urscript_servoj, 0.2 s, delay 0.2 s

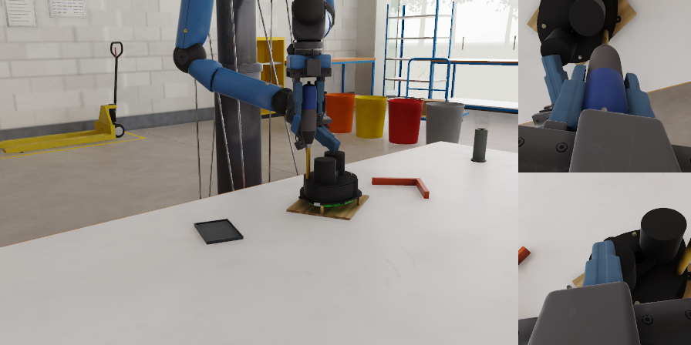R joints -29 -21 94 -72 -33 84, 460 -138 142, 91 -9 -40, -10 -100 -1, 0. L joints -49 41 57 0 -98 19, 457 -226 241, 0 1 -100, -50 -87 -1, 39. Torso joints 804. Base. Camera 1280 -1046 389, -75 61 -25, 63 77 -1
servoj([-0.5093, -0.3617, 1.6460, -1.2649, -0.5681, 1.4748]) # right
rq_move(255) # right
servoj([-0.8628, 0.7126, 0.9904, -0.0015, -1.7175, 0.3388]) # left
rq_move(150) # left
set_torso([0.804])
set_base([0.000, 0.000, 0.0000])

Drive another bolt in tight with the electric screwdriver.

servoj([-0.4980, -0.3582, 1.6393, -1.2319, -0.5588, 1.4434]) # right
servoj([-0.8607, 0.7128, 0.9766, 0.0015, -1.7007, 0.3372]) # left
rq_move(255) # left
set_base([0.000, 0.000, 0.0002])
